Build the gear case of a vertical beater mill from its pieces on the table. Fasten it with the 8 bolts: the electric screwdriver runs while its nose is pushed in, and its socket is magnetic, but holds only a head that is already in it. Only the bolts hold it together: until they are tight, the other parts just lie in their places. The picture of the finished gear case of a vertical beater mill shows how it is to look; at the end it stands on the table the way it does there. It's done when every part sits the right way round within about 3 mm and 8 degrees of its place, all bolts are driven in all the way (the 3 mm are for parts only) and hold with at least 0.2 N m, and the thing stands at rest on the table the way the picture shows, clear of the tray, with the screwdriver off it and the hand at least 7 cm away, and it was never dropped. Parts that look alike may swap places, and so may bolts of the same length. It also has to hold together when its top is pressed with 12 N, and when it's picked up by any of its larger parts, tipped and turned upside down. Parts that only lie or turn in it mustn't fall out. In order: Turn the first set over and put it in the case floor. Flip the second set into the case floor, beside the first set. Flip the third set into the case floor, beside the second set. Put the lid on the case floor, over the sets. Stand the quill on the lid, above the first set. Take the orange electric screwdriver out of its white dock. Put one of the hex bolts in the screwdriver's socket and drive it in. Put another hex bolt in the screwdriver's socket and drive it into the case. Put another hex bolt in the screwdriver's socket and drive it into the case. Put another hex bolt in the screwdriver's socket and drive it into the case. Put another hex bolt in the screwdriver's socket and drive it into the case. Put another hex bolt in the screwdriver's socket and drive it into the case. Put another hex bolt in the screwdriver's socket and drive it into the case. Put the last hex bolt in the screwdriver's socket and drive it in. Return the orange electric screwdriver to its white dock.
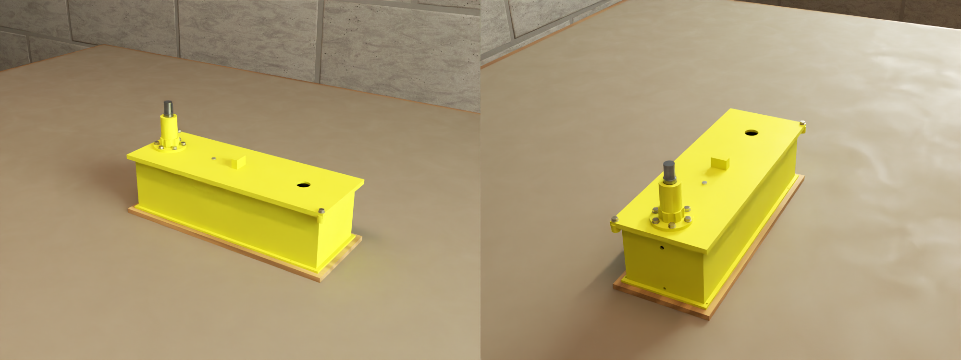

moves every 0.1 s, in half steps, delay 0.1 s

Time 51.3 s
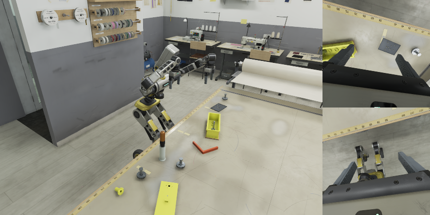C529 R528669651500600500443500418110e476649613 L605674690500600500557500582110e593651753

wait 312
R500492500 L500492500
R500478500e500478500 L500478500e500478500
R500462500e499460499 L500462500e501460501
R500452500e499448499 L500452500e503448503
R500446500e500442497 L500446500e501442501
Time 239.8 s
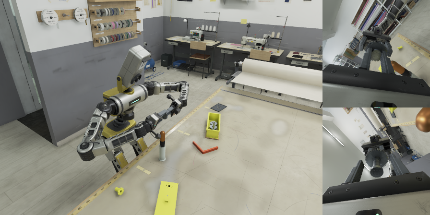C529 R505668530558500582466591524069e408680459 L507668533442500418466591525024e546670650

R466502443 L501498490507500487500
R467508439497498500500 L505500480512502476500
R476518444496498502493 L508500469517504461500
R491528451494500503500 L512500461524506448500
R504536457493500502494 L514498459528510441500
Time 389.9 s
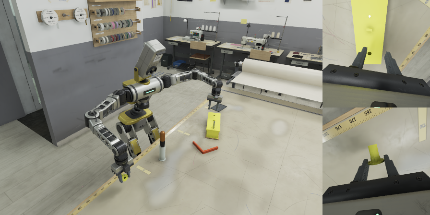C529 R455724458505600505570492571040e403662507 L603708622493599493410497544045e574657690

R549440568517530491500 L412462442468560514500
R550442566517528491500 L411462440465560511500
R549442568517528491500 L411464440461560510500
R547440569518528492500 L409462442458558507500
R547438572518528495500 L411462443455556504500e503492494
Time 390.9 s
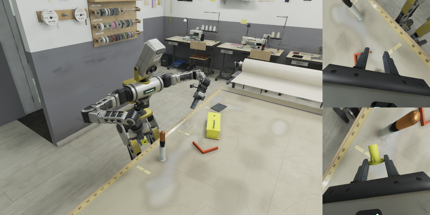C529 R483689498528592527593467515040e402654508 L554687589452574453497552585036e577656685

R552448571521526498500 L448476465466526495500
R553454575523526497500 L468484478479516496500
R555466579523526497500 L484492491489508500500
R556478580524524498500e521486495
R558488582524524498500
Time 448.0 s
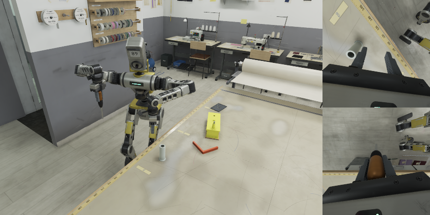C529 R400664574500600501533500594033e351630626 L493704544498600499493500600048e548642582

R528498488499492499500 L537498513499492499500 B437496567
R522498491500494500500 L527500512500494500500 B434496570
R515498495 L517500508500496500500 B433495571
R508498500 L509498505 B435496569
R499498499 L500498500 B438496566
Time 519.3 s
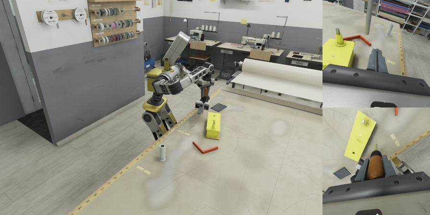C529 R580667605500600500412499452033e524635564 L577712615464521409407501537002e601697737

R488500539
R494500521
R497500509
hold
hold
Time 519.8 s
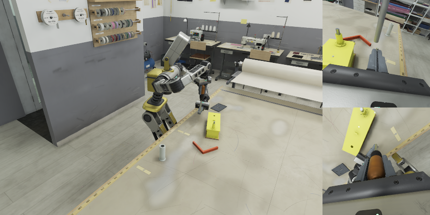C529 R578668612499600500412500452033e526632566 L577712615464521409407501537002e601697737

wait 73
R500500503
R499504507
R496508510
R495510511
R495510509501502501500
R497508506501508501500
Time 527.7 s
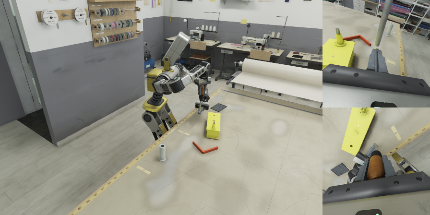C529 R577669614499600500412500452033e527632566 L577712615464521409407501537002e601697737

R499504501500532500500
R499502501499562499500
R499500501500588500500e490482502
R500498500500600500500
R499498499500606500500
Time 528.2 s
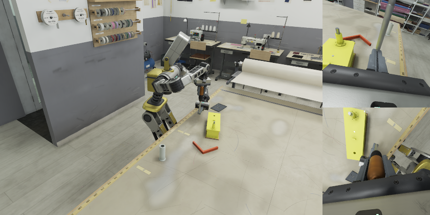C529 R577671615499600501400499492033e526631566 L577712615464521409407501537002e601697737

R497500500500608500500e489482506
R499500501500608500500
R499498501500606500500
R500498500499606501500e490478507
R500500500499606501500
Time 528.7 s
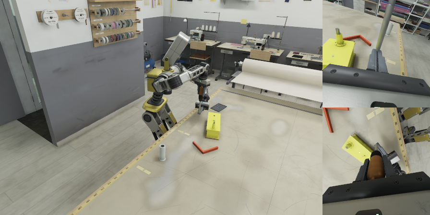C529 R576671616500600501439499579033e523626567 L577712615464521409407501537002e601697737

R500500500500592500500
R500500500500568500500
R500500500500510500500e497494503
R500500500500448500500
R500500500500410500500
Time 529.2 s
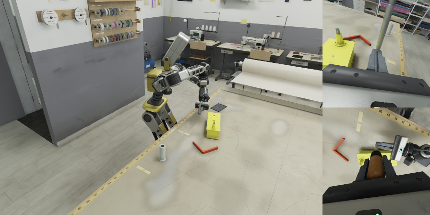C529 R577671616500600501492500600033e522623569 L577712615464521409407501537002e601697737

R501500499500396500500
R500500500500392500500e508518494
R500500500500392500500
R500500500501392499500
R501502499501394501500e508518494
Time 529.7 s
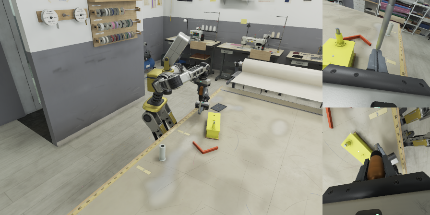C529 R576671615500600500413500550033e524629567 L577712615464521409407501537002e601697737

R501500501501392501500
R500498503500394500500
R499500501500410500500
R500500500501432501500e503508497
R500500500501462501500
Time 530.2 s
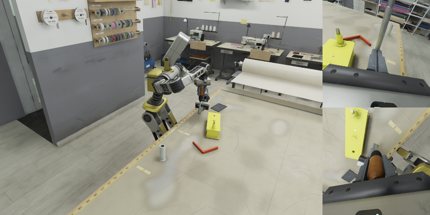C529 R577671615499600500405499468033e527633566 L577712615464521409407501537001e601697737

R499498501501486501500
hold
hold
hold
hold
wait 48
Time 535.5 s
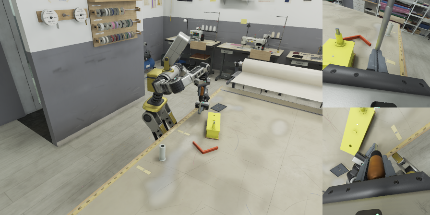C529 R577671615499600500412499452033e527633566 L577712615464521409407501537002e601697737

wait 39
L500500500500500500515
L501500501500500500506
L502500504500500500493
R504492501 L505498513
R509486503500500500500 L509496525501500499500
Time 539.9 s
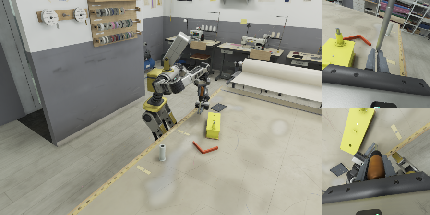C529 R577671615499600501412499452033e527633566 L577712616464521409407501537007e601697738

R527486512500500497500 L521494542505500494500
R546492524500500494500 L536494558511502486500e516456550
R568504536500500494500 L550496569516506477500
R582514544500500494500 L560500576519508471500
R589518548500500492500 L567504580523510467500
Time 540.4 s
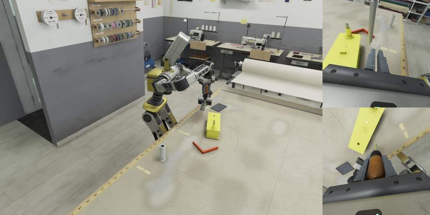C529 R591671622502600501412502452033e538632574 L588711632466536413409511540007e603686751

R592518551501500490500 L570506583526512464500
R592516551500500492500 L572508584527512465500e501444542
R592518551501500493500 L573510583526514467500
R582522544501500490500 L573514583527516468500
R566526535501500490500 L573520583527518468500
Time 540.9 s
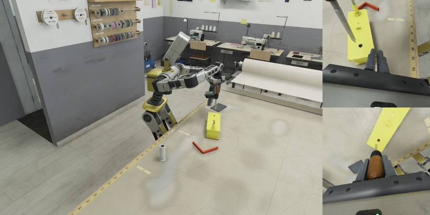C529 R615677636509600501413509452033e554634590 L607714655473566430421527556007e603673763

R543530521501500490500 L569526584529520469500
R520534511501500490500 L566532587530520471500
R503528503e495506490 L568534586530520471500e498476511
R496518499501500496500 L569532584530522471500
R496506499500500497500 L569532584530524474500
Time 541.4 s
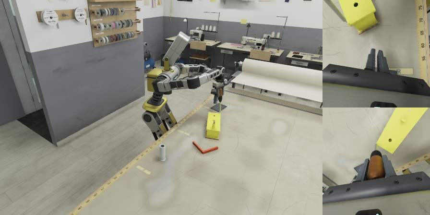C529 R620684639515599502413514452033e557637592 L624721676482586453439528574007e602669766

R497502497 L569534584530524476500
L570534586532524478500
L572534584533524479500
L567536580532524481500
L563538573531522482500
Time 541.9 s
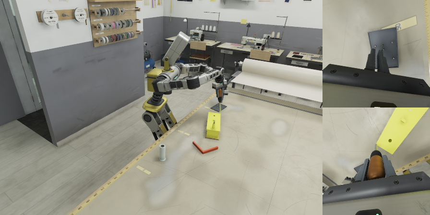C529 R620685639517599502414515452033e556637591 L644731701495599486465512593007e603666765

L548538559525518488500
L531538540518512492500
L515532519510506495500e503502491
L503522506
L500510500
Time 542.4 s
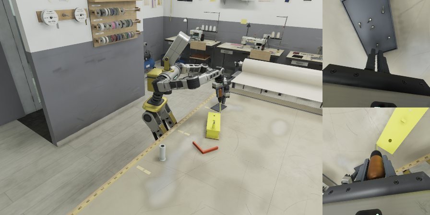C529 R620685639516599502414515452033e556637591 L652739711500600500475500597007e604667762

hold
hold
L499500499
hold
hold
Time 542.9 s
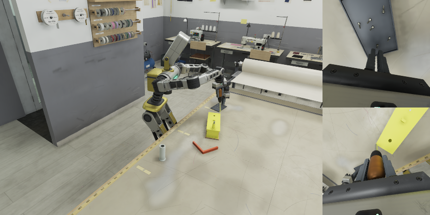C529 R620685639516599502414515452033e556637591 L652740711500600500475500597007e604668762

hold
hold
hold
hold
hold
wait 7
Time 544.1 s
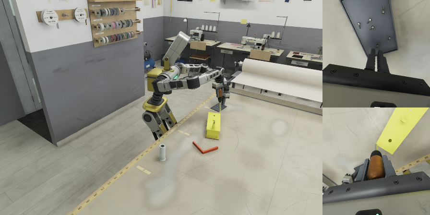C529 R620685639516599502414515452033e556637591 L652740711500600500475500597007e604668762

hold
hold
hold
hold
hold
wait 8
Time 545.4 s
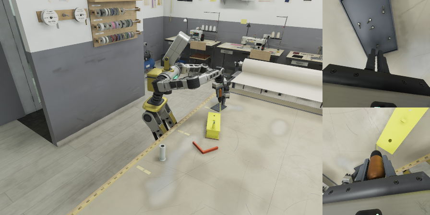C529 R620685639516599502414515452033e556637591 L652740711500600500475500597007e604668762

hold
hold
hold
hold
hold
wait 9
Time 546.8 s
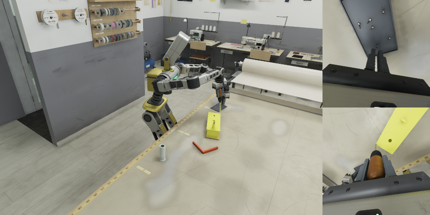C529 R620685639516599502414515452033e556637591 L652740711500600500475500597007e604668762

hold
hold
hold
hold
hold
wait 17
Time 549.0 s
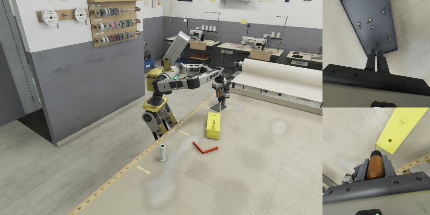C529 R620685639516599502414515452033e556637591 L652740711500600500475500597007e604668762

hold
hold
hold
hold
hold
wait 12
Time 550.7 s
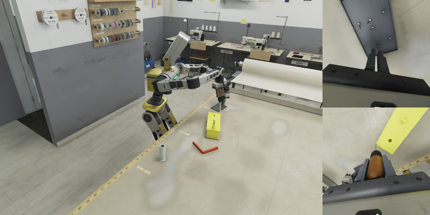C529 R620685639516599502414515452033e556637591 L652740711500600500475500597007e604668762

hold
hold
hold
hold
hold
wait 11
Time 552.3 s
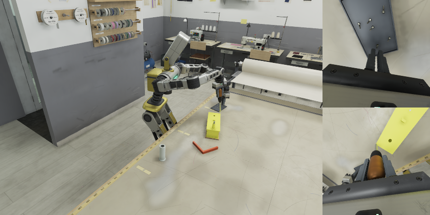C529 R620685639516599502414515452033e556637591 L652740711500600500475500597007e604668762

hold
hold
hold
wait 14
L500502500
R500500500 L500508500
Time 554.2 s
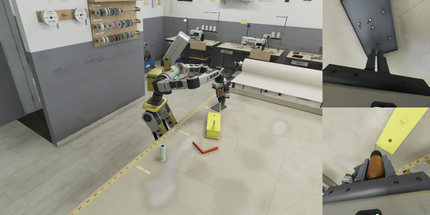C529 R620685639516599502414515452033e556637591 L652740711500600500475500597007e604668762

R501504501 L500514500
R501508501 L499518501500498500500
R501508501 L499520501
R500506500 L500516500500498500500
L500512500
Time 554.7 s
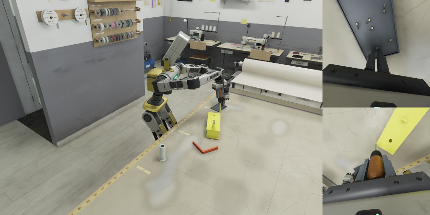C529 R620687639517599502414515452033e557637591 L652745711500600500474500596007e604670762

R497502500 L500508500
R496502499 L500506500500500500503
R494502500 L500502500500500500503
R497502500 L500502503500500500492
R503500500500500503500
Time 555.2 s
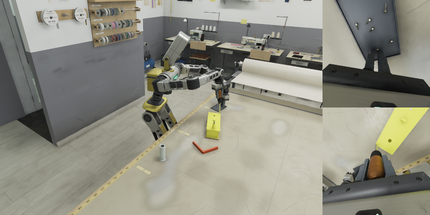C529 R619687639517599502414516452033e556638590 L652746711500600500473500596010e604670761

R508498500499500507500
R514498502499500513500
R520498502499500516500
R523500502499500516500
R520502502498500514500
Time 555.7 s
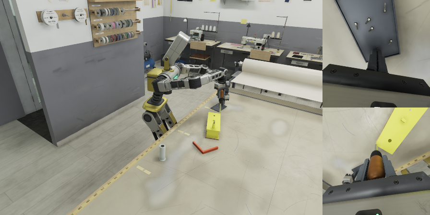C529 R623687639507600501413507452033e560638596 L652746711500600500473500596002e604670762

R516500501498500511500
R510498501499500507500
R506500500
hold
hold
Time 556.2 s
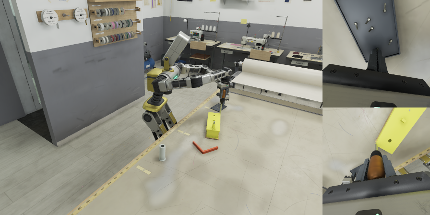C529 R626688639500600500412500452033e564640604 L652746711500600500473500596002e604670762

R500498500500500500500
hold
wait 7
L499500499
R500500500 L499494499
R500502500 L497484494497498500500
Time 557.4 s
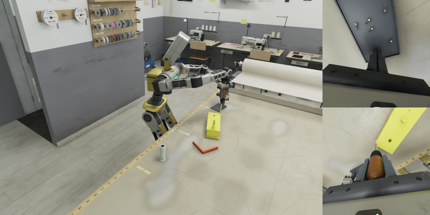C529 R626688639500600500412500452033e564640604 L651745711500600500473500596002e604670762

R500506500 L488472483493494502500
R500510500 L475464468487492505500
R500512500 L460460449480486509500
R500514500 L450460434475480515500
L440462424472478518500
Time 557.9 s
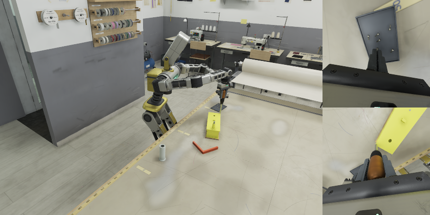C529 R626688639500600500412500452033e564640604 L645737702496599488465510593002e603668764

R501512499 L435464420471478519500
L435462420469478521500
L437460418469478521500e499500504
R500510500 L437458418471478522500
R500510500 L435458420471480525500
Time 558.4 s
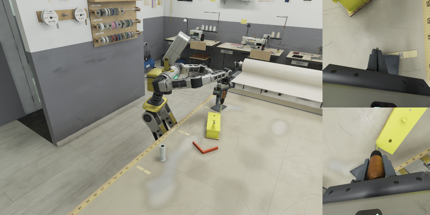C529 R626689639500600500412500452033e564641604 L628727680485590460443525578002e603669766

L435458420470480526500
L435460420472482526500
L435464420474482528500
R500512500 L431472419473482529500
L431478419473484529500e504524479
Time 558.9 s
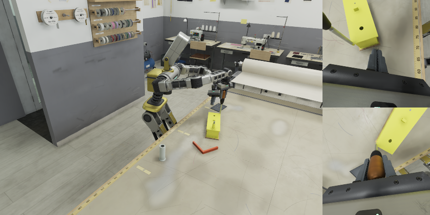C529 R626689639500600500412500452033e564641604 L610716658475572435424527559002e603672764

L433484420474486530500
L434490418474486530500
L434492416475488532500
R501510499 L434492416475490532500
L435492420475490532500
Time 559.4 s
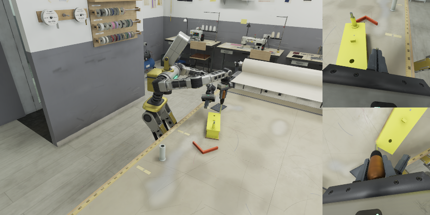C529 R626689639500600500412500452033e564641604 L592712636467545417411515544002e604681755

L441498425478492529500
R500512500 L448502432481494526500
L460504443488496519500
L473504456492496512500
L485504472
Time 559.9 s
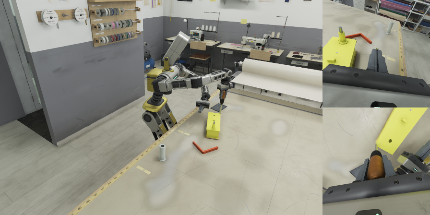C529 R626689639500600500412500452033e564641604 L578711617464523409407501537002e601695740

L492504485
hold
hold
hold
hold
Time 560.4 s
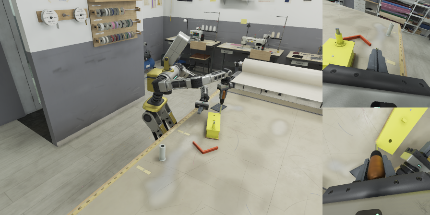C529 R626689639500600500412500452033e564641603 L576712614465521409407501536002e601697737

hold
hold
hold
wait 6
R501506499
R500502497
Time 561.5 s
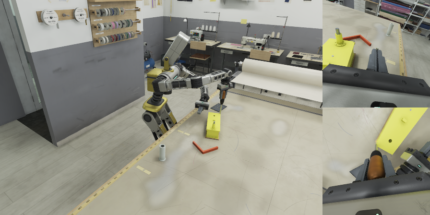C529 R626689639500600500412500452033e564641603 L576712615465521409407501536002e601697737

R500494497
R500482500
R497464497
R491442495
R473440485 L499500499
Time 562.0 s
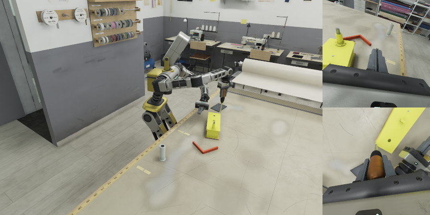C529 R625682639500600500412500452033e563638604 L576712615465521409407501536002e601697737

R453446475
R432456464
R417468454
R408476452
R408476452
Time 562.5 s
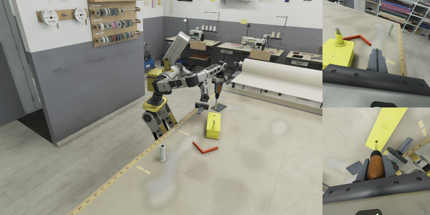C529 R610672630501600500412501452033e554632590 L576712614465521409407501536002e601697736

R411478452e430490434
R412478453
R414484454
R417490457
R434496465
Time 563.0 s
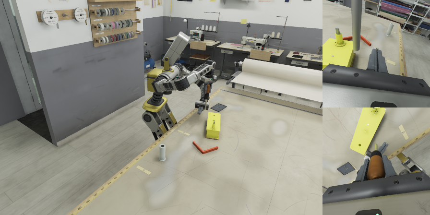C529 R586667617500600500412501452033e536631572 L576712614465521409407501536002e601697736

R457500476
R478502488
hold
hold
hold
hold
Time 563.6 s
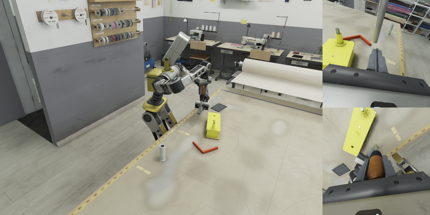C529 R578668612500600500412500452033e527633566 L576712614465521409407501536002e601697736

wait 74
R499498501
R496502504
R493506507
R492508509
R492508509501504501500
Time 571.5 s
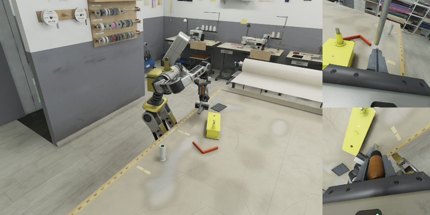C529 R577669614500600500412500452033e526633566 L576712614465521409407501536002e601697736

R495508506501512501500
R499506501500532500500e494492500
R500502500500566500500
R500500500500596500500
R499500501500608500500e487480505
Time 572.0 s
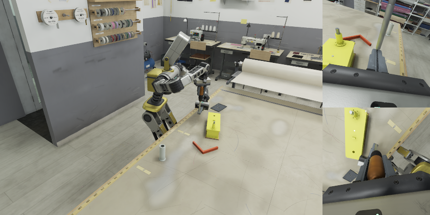C529 R576671614500600501400500496033e525632566 L576712614465521409407501536002e601697736

R497500500500612500500 L500498500
R499498501500614500500
R500500500500616500500e492478506
R500500500500614500500
R499500501500612500500
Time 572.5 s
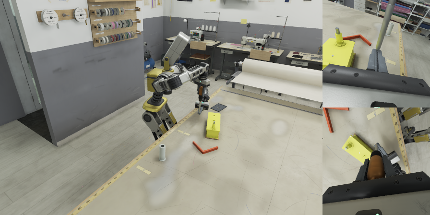C529 R576671615501600501447499585033e522626567 L576712614465522409407501536002e601697736

R499500501500608500500e490478510
R500500500499580501500
R500500500500518500500
R500500500500458500500
R499500499500416500500
